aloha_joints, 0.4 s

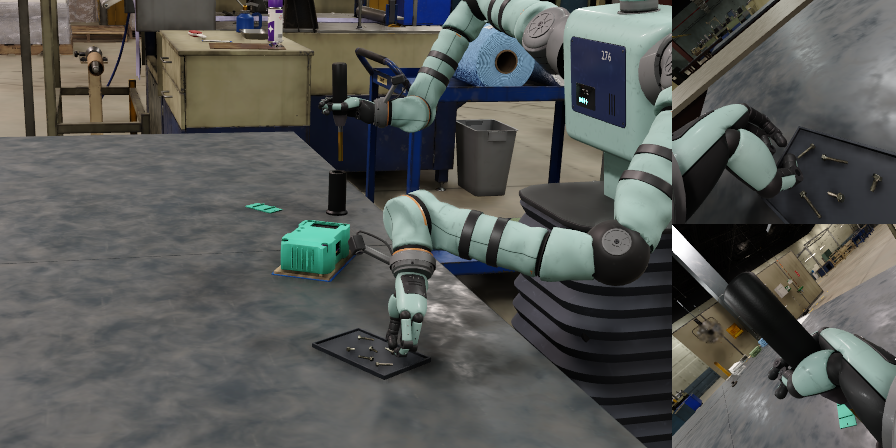R joints 47 106 -94 114 -38 -74 -89, 450 -515 238, 90 43 0, 43 -90 0, 0, tips 13 48 97, 19 40 103, 3 27 99. L joints 36 25 -31 86 50 -140 173, 524 278 20, 21 3 -98, -2 -100 -3, 5, tips 15 -27 91, 15 -52 91, 5 -36 62. Torso joints 247. Base. Camera 919 1482 566, -24 -93 -27, -97 24 3
[0.632, 0.440, -0.533, 1.494, 0.869, -2.438, 3.023, 0.06, 0.015, -0.027, 0.091, 0.015, -0.052, 0.091, 0.005, -0.036, 0.062, 0.815, 1.852, -1.647, 1.988, -0.666, -1.286, -1.558, 0.00, 0.013, 0.048, 0.097, 0.019, 0.040, 0.103, 0.003, 0.027, 0.099, 0.247, 0.000, 0.000, 0.000]

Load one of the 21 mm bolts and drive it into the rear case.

[0.656, 0.409, -0.514, 1.411, 0.783, -2.348, 2.941, 0.05, 0.015, -0.027, 0.091, 0.015, -0.052, 0.092, 0.005, -0.036, 0.062, 0.816, 1.855, -1.647, 1.990, -0.666, -1.281, -1.564, 0.00, 0.018, 0.066, 0.085, 0.014, 0.022, 0.092, 0.002, 0.024, 0.096, 0.247, 0.000, 0.000, 0.000]
